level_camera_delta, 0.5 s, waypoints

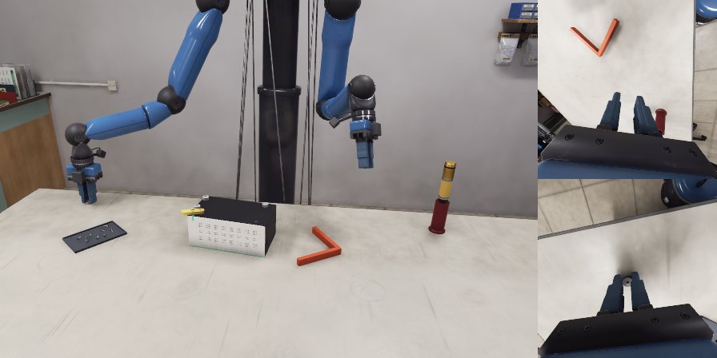R -595 592 1198, -1 100 0, 99 1 -11, 17. L 287 407 1072, 6 90 -43, 58 31 75, 26. Base. Camera 609, 1 39 92, 100 -1 0

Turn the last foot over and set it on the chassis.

R513478497496505500495 L460505496499524516503 B500500500
